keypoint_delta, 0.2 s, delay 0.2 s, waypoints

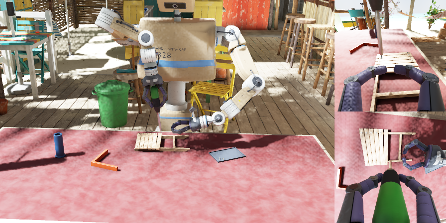R -48 596 1571, 14 99 -3, 99 -15 -6, 28, tips 0 -22 145, 0 23 146. L 22 730 1590, -97 25 5, 5 0 100, 12, tips 0 15 130, 0 -14 130. Base. Camera 828, 0 37 93, 100 0 0

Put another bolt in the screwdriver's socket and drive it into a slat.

R503540473479496500451510502t500527488i500461480 L521531529505521495507521485i500500500 B500501500
